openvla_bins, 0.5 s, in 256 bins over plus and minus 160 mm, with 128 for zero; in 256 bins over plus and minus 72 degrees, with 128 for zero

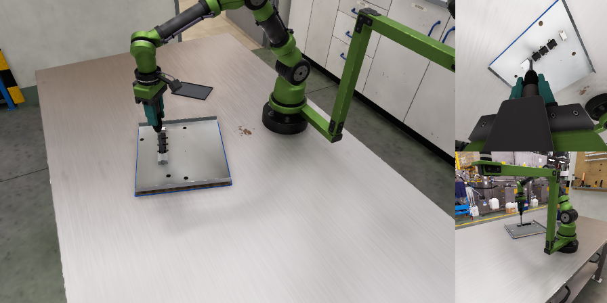R -208 -100 976, 0 74 67, 33 -63 70, 30. Camera 752, 0 -74 -67

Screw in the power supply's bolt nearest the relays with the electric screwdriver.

127 132 130 128 128 128 0
